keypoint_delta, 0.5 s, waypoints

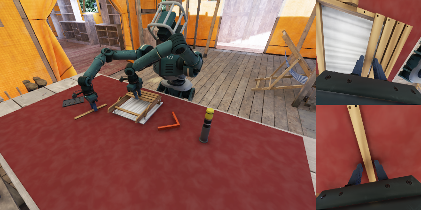R -465 581 807, 0 100 1, -70 0 71, 36. L -148 505 836, 10 98 17, 47 -20 86, 27. Base. Camera 598, -1 57 82, 100 2 0

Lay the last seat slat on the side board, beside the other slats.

R500504500495500505505500495 L530450480 B500500500
